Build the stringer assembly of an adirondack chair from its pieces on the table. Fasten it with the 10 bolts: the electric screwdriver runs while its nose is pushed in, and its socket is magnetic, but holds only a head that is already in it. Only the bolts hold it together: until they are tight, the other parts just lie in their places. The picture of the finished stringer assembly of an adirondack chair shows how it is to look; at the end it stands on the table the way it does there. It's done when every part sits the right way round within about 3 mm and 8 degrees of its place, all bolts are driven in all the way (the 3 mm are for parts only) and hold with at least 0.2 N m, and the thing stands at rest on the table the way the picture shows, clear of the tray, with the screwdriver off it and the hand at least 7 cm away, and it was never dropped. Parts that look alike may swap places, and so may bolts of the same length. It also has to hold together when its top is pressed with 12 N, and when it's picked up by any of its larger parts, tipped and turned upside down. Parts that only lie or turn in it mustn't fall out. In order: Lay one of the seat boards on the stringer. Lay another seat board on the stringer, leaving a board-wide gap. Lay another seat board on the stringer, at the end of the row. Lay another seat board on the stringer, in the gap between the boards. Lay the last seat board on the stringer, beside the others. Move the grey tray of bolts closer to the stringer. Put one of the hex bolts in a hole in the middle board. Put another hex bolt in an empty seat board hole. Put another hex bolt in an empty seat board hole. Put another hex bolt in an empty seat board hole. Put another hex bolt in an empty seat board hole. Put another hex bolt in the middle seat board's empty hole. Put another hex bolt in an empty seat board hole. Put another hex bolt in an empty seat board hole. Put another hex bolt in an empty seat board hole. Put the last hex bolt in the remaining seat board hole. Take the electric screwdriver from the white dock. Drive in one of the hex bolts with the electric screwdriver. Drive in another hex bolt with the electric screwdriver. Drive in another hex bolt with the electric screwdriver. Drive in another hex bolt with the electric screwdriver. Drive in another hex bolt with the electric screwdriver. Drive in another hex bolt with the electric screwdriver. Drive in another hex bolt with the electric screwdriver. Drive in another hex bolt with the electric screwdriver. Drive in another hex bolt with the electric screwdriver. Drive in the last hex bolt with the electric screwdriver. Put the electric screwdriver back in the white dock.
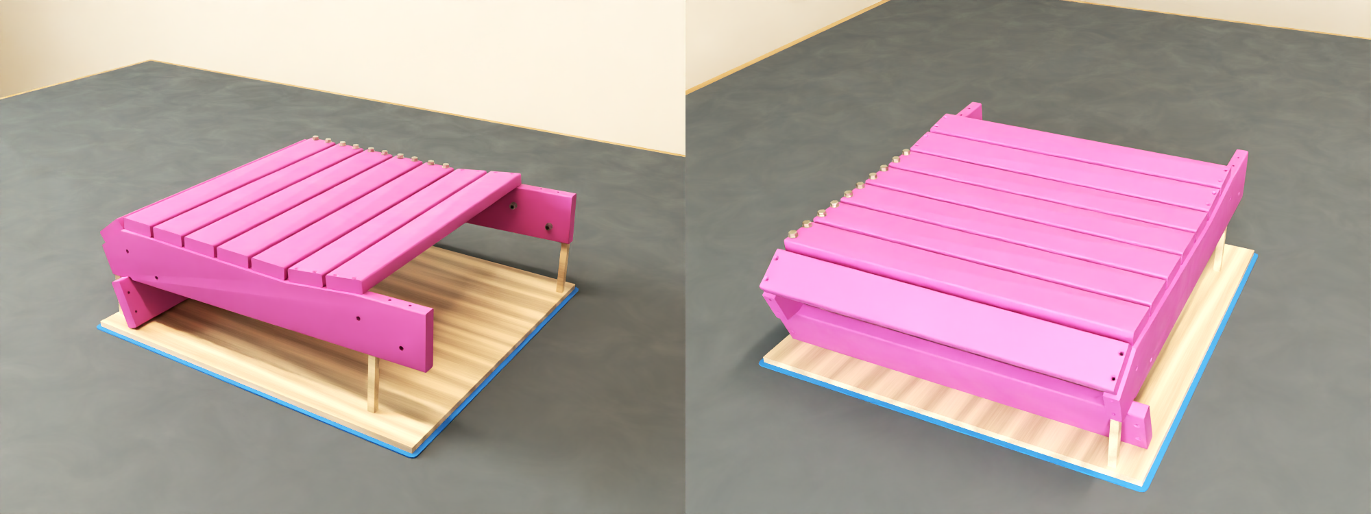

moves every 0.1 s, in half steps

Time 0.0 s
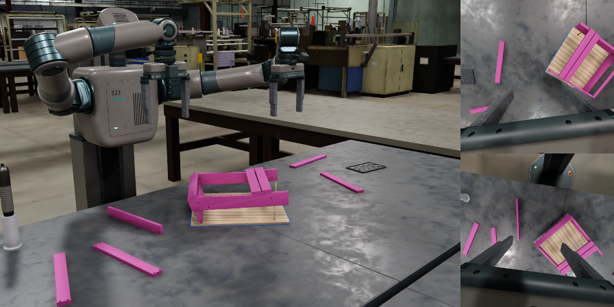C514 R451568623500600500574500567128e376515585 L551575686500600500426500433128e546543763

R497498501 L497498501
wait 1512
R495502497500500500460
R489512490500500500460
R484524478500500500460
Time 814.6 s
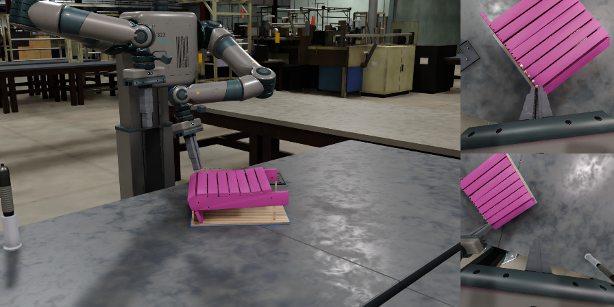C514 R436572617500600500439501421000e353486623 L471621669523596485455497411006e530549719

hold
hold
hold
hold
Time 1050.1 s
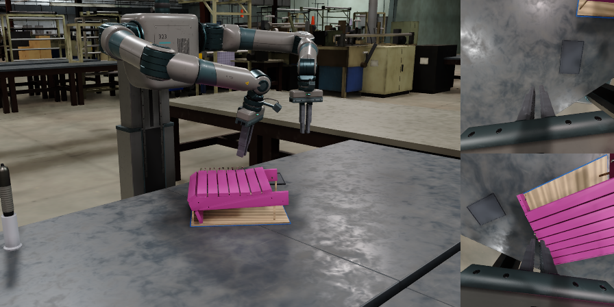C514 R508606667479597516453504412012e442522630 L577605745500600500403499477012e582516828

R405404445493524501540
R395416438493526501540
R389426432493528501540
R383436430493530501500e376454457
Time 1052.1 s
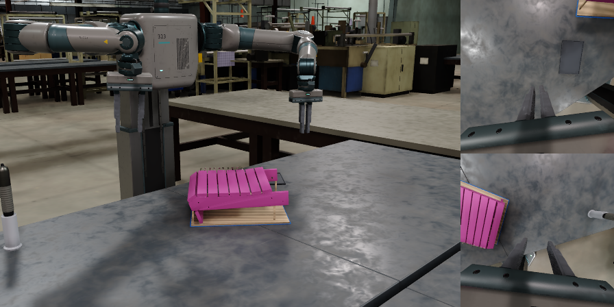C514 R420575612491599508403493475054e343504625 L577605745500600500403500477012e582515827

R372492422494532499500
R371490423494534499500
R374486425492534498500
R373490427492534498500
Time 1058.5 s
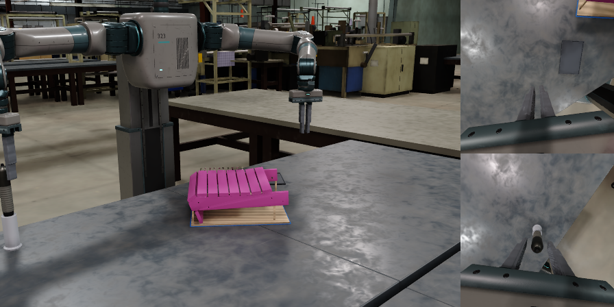C514 R346598566500600501410500543054e317509643 L577605745500600500403500477012e582516827

R499580502
R499568502498500499492
R501552503
R501536503
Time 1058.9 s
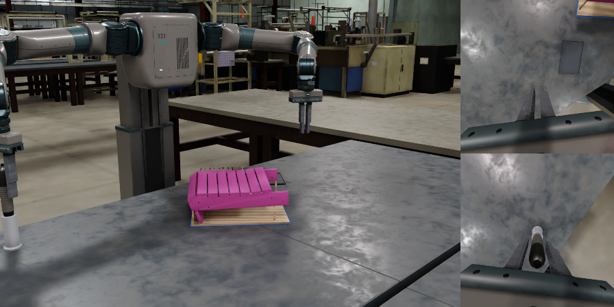C514 R346610566500600500410500543046e319512641 L577605745500600500403500477012e582516827

R501522503
hold
hold
R501498503500500500460
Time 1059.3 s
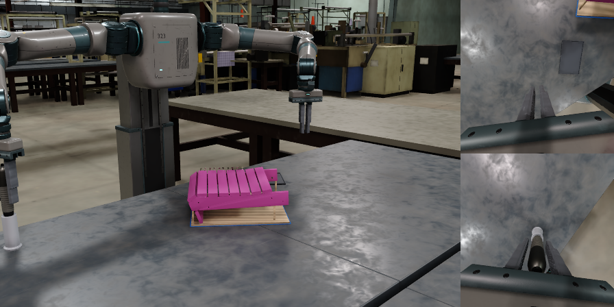C514 R346613566501600500410501543046e320512640 L577605745500600500403500477012e582516827

R501496503500500500460
R501496503500500500463
hold
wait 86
R501484503
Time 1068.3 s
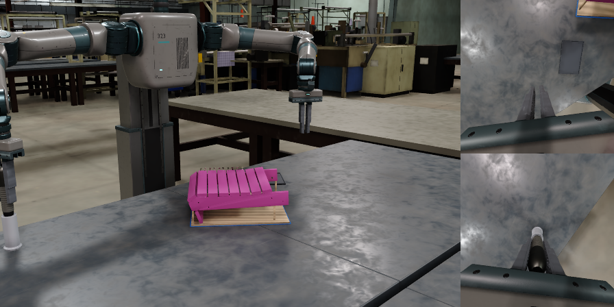C514 R346613566500600500410500543030e320512640 L577605745500600500403500477012e582516827

R500470504
R500442504
R497416505
R497394505
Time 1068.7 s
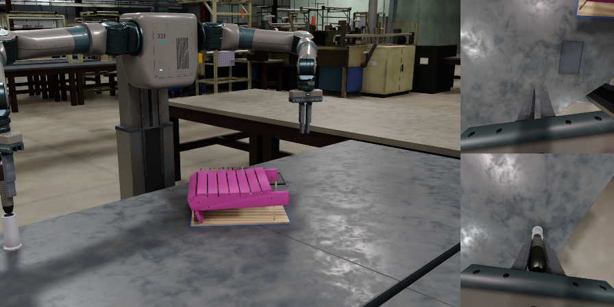C514 R347607566501600500410501543030e318511642 L577605745500600500403500477012e582516828

R496382503
R499388502
R501398503
R513416509
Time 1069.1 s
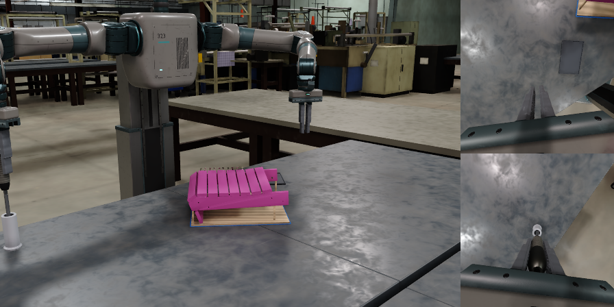C514 R346590566501600500410501543030e315508644 L577605745500600500403500477012e582516828

R524430519
R550440534
R573448550
R595456564
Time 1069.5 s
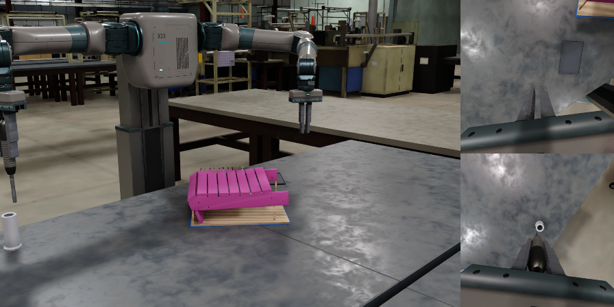C514 R352581569500600500410501543030e314507646 L577605745500600500403500477012e582516827

R610464571
R619468578
R624472583
R626472584
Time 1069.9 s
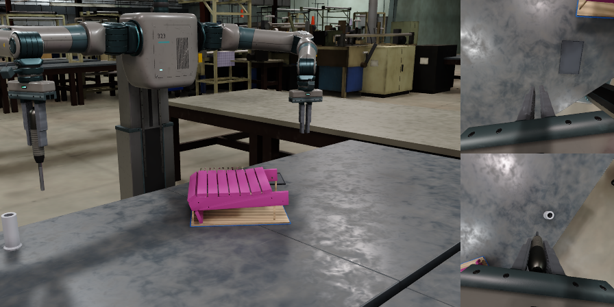C514 R369576580500600499410500543030e314507646 L577605745500600500403500477012e582516827

R627476585
R627480585
R629484586e545500460
R628488587
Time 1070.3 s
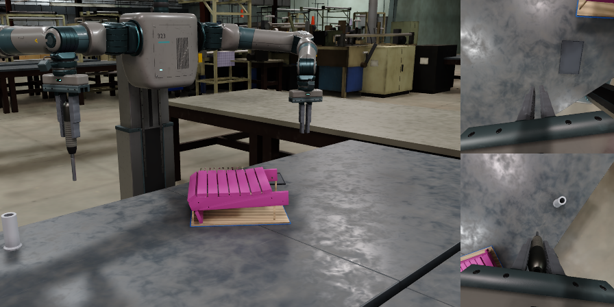C514 R388573592500600499410500543030e318507642 L577605745500600500403500477012e582516827

R629488590e561496450
R627490589 Le501504498
R628488587e578496443
R627492586 Le501508498
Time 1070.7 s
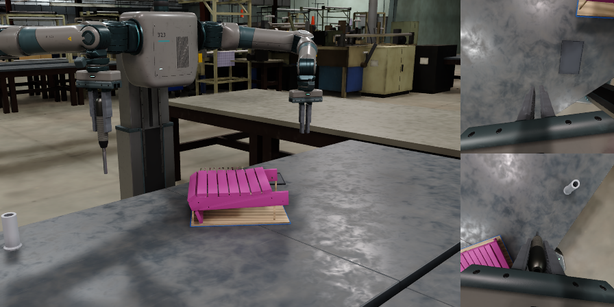C514 R408573606500600500410500543030e327508635 L577605745500600500403500477012e582515827

R625490586e594488442
R623496585 Le501508498
R623494580e611488444
R624498578 Le501510498
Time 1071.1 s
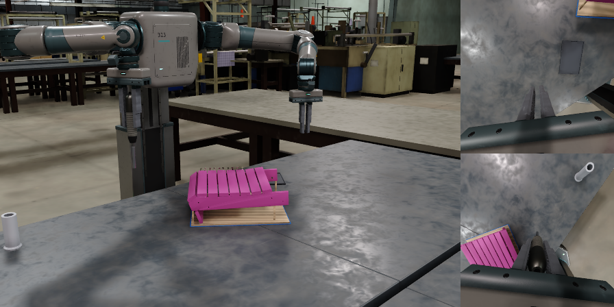C514 R427572618500600500410500543030e342508626 L577605745500600500403500477012e582515827

R624498578e626490450
R620502581 Le501510498
R619500583e637492460
R619502585
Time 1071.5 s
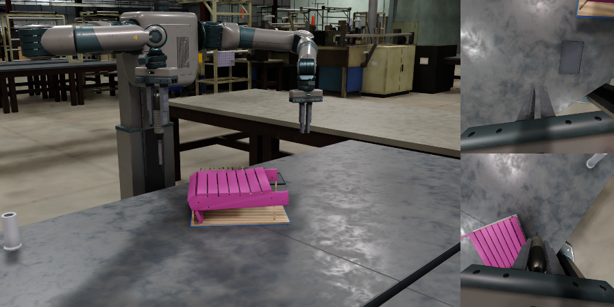C514 R446572630500600500410500543030e361507619 L577605745500600500403500477012e582515827

R620502586
R621500584
R622500582e656500489
R623500580 Le502504496
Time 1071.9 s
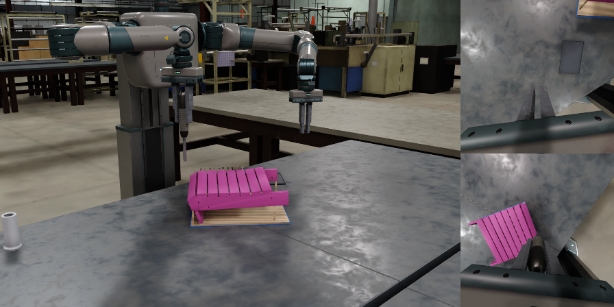C514 R464573642500600500410500543030e384507615 L577605745500600500403500477012e582515828

R622504582e655500504
R619508583
R619506583
R620510581
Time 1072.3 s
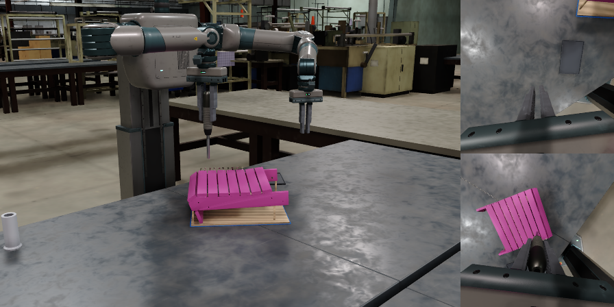C514 R483574655500600500410500543030e407507616 L577605745500600500403500477012e582515828

R622514578
R615518574
R603520568
R583526558e596516540
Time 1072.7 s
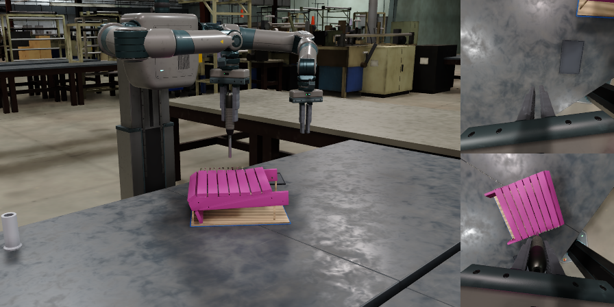C514 R501577666499600500410499543030e429510622 L577605745500600500403500477012e582515828

R564530546
R544530533
R526528520
R511518510
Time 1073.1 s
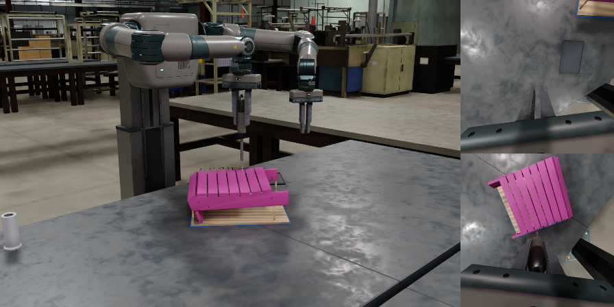C514 R510582672500600500410500543030e438512627 L577605745500600500403500477012e582515827

R503510504
hold
hold
hold
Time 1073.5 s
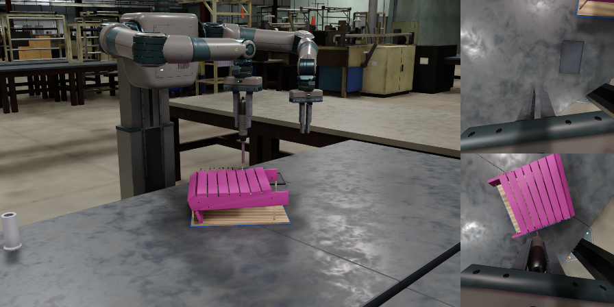C514 R511584673500600500410500543030e439513627 L577605745500600500403500477012e582515827

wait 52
R496496496
R493498492
R494502486
R492506485
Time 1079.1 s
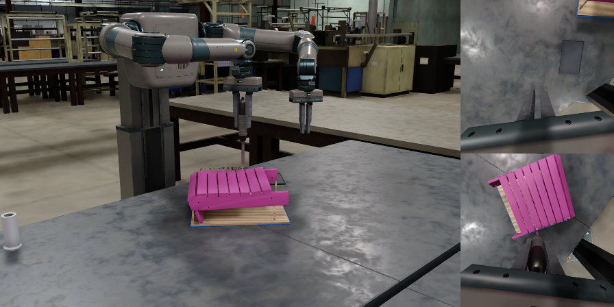C514 R511584672500600500410500543030e438514627 L577605745500600500403500477012e582515828

R494508486
R494506490
R496506494
R496506498
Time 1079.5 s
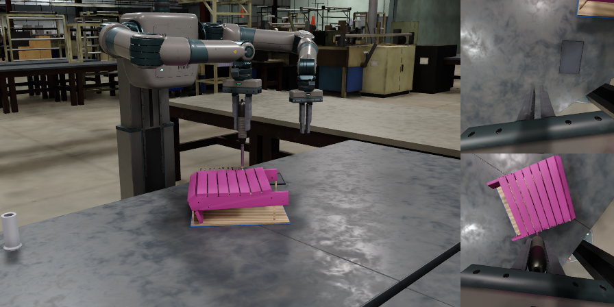C514 R510586670500600500410500543030e437515626 L577605745500600500403500477012e582515828

R496506500
R496504500
R496502500
hold
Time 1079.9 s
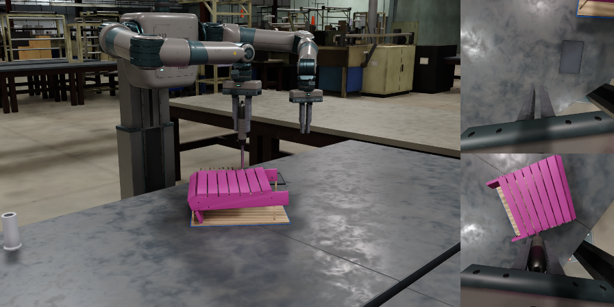C514 R510587670500600500410500543030e437515626 L577605745500600500403500477012e582515828

hold
hold
hold
hold
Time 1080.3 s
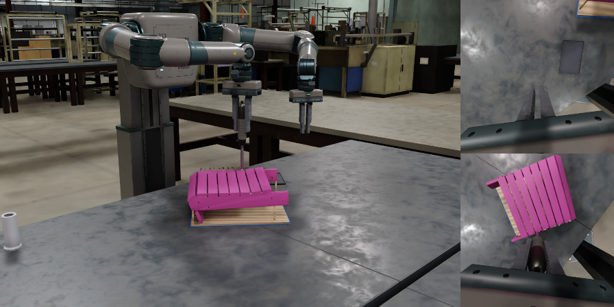C514 R510587670500600500410500543030e437515626 L577605745500600500403500477012e582515828

hold
hold
hold
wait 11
R497498501
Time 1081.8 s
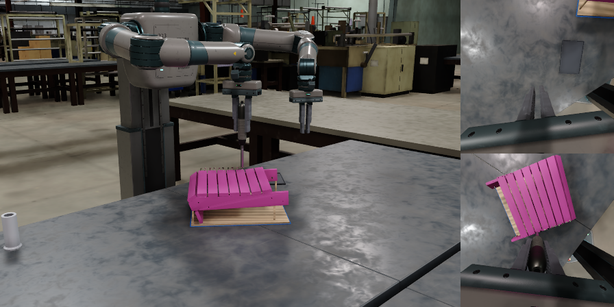C514 R510587670500600500410500543030e437515626 L577605745500600500403500477012e582515827

hold
hold
hold
hold
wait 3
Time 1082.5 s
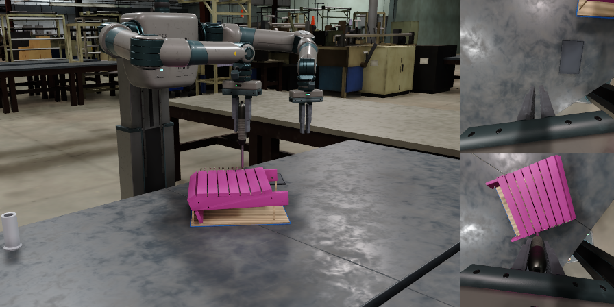C514 R510587670500600500410500543030e437515626 L577605745500600500403500477012e582515828

hold
hold
hold
hold
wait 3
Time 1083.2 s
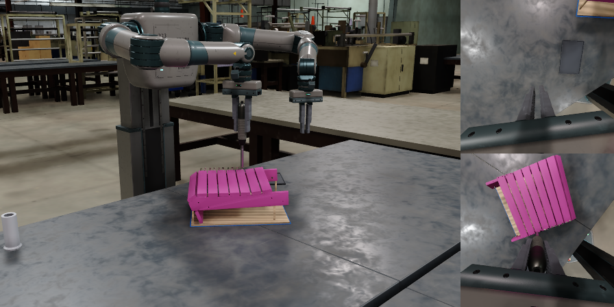C514 R510587670500600500410500543030e437515626 L577605745500600500403500477012e582515828

hold
hold
hold
hold
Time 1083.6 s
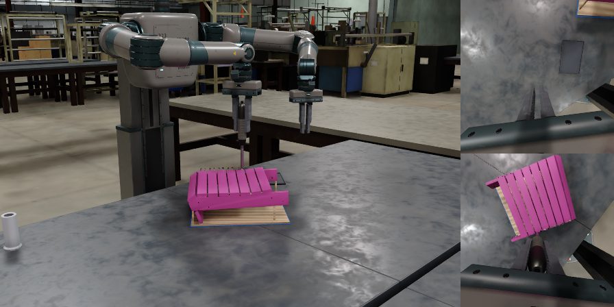C514 R510587670500600500410500543030e437515626 L577605745500600500403500477012e582515828

hold
hold
hold
hold
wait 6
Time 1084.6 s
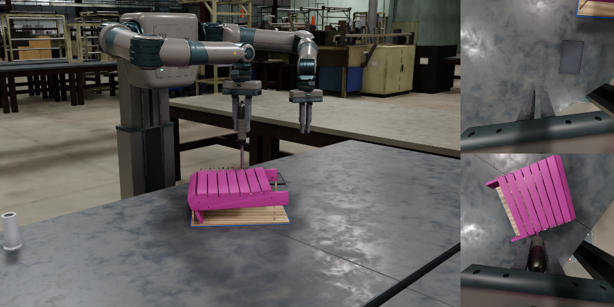C514 R510587670500600500410500543030e437515626 L577605745500600500403500477012e582515827

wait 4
R497500501
R497502501
R497504501
R497506501
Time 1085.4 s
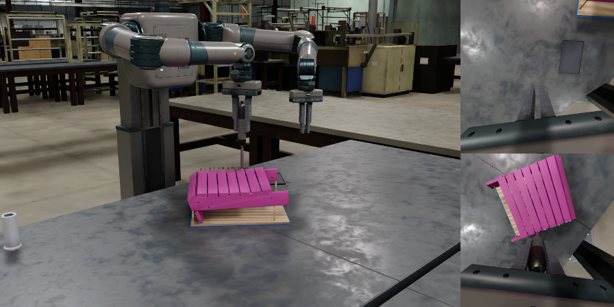C514 R510587670500600500410500543030e437515626 L577605745500600500403500477012e582515827

hold
hold
hold
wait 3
R497502501
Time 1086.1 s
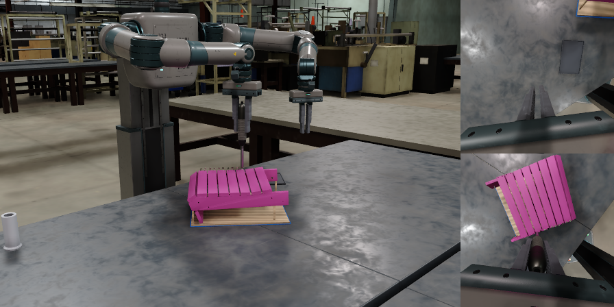C514 R510587670500600500410500543030e437516627 L577605745500600500403500477012e582515827

R497498501
hold
R497498501
hold
hold
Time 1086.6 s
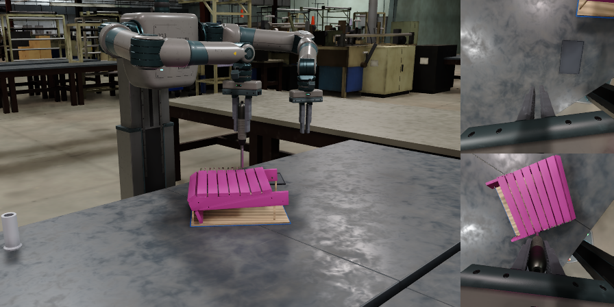C514 R510587670500600500410500543030e437515627 L577605745500600500403500477012e582515827

hold
hold
hold
R497500501
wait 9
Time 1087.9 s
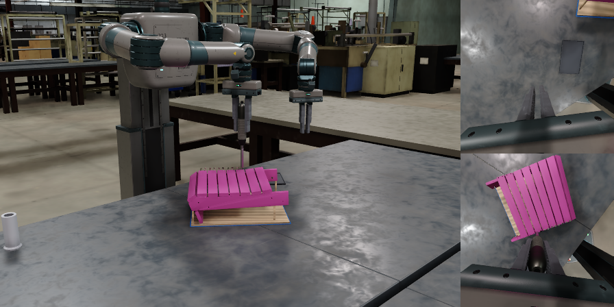C514 R510587670500600500410500543030e437515626 L577605745500600500403500477012e582515827

hold
hold
hold
hold
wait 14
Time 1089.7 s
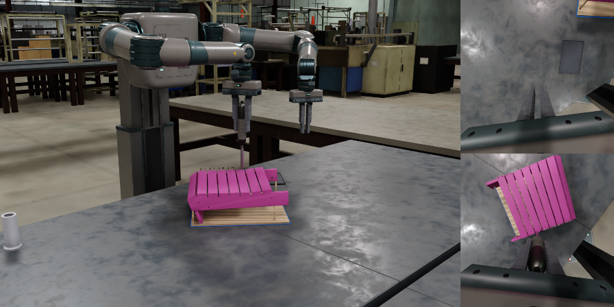C514 R510587670500600500410500543030e437515626 L577605745500600500403500477012e582515827

hold
hold
hold
hold
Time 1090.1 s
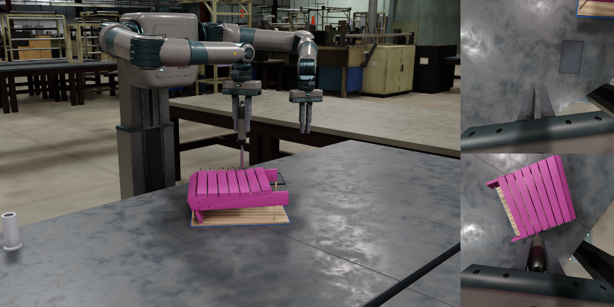C514 R510587670500600500410500543030e437515626 L577605745500600500403500477012e582515827

hold
hold
hold
hold
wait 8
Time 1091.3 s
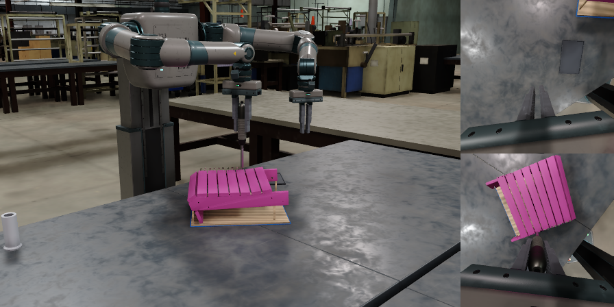C514 R510587670500600500410500543030e437515626 L577605745500600500403500477012e582515827

hold
hold
hold
hold
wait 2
